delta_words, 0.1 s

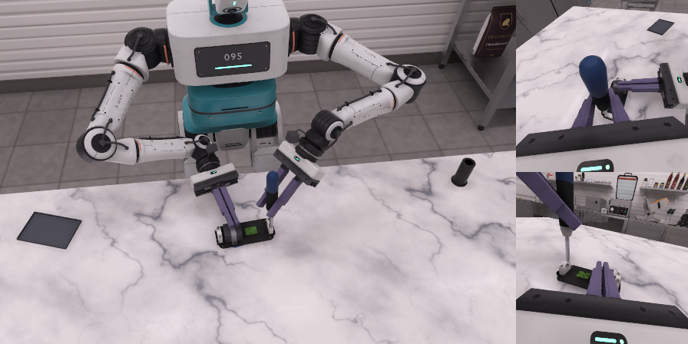R -63 1005 690, 40 21 -89, -91 0 -41, 4. L 27 921 679, -56 69 -45, -62 0 78, 30. Base. Camera 1821, 0 76 66, 100 0 0

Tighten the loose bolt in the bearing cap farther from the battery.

R left 1 down 4 tipaway 1 open 3 L down 4 near 1 tipaway 0 close 30 B500500500
